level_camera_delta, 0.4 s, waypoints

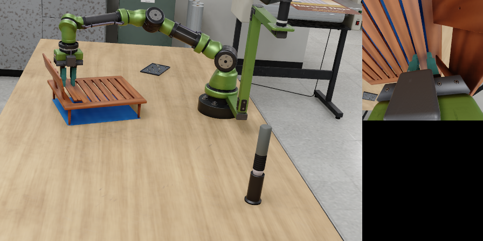R -354 647 1736, -2 100 4, -90 0 -43, 23. Camera 748, 4 40 92, 100 -10 0

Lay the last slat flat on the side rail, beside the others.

R501507500500500500477
